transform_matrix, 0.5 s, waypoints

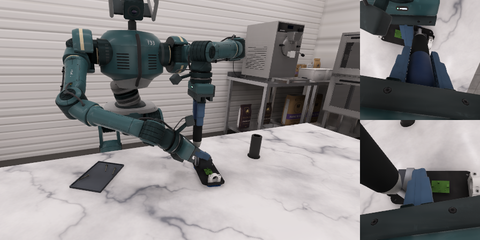R 535 123 55, 1 87 -50, 100 -1 0, 0. L 505 102 173, 1 1 -100, -98 20 0, 31. Base. Camera 1051 -213 373, -86 40 -31, 41 91 4
right matrix: 0.002 1.000 0.006 0.535 0.497 -0.007 0.868 0.123 0.868 0.001 -0.497 0.055; gripper: 0.000
left matrix: -0.196 -0.981 0.005 0.505 -0.981 0.196 0.005 0.102 -0.006 -0.004 -1.000 0.173; gripper: 0.031
base: 0.000 0.000 0.000

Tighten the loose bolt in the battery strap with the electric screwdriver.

right matrix: 0.003 1.000 0.006 0.535 0.497 -0.007 0.868 0.123 0.868 0.001 -0.497 0.055
left matrix: -0.196 -0.981 0.002 0.505 -0.980 0.197 0.006 0.102 -0.007 -0.001 -1.000 0.167; gripper: 0.001
